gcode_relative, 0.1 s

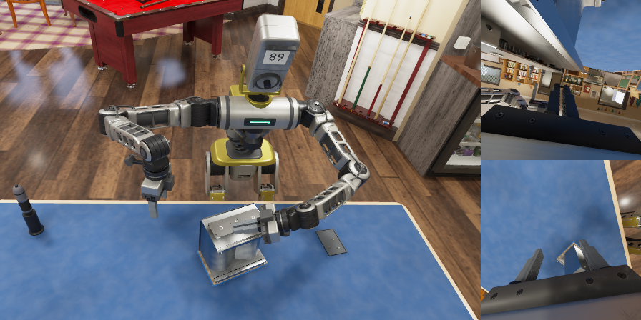R 404 -352 1023, 1 0 -100, -95 30 0, 72. L 482 -123 985, -12 -93 -35, 99 -13 0, 6. Base. Camera 1084 -290 1759, -75 18 -63, 15 98 11

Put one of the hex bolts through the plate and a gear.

T1 G91 G1 X0.0 Y0.0 Z0.0 A0.0 B0.0 C0.0 S71.2
T2 G91 G1 X0.0 Y0.0 Z0.0 A0.0 B0.0 C0.0 S0.0
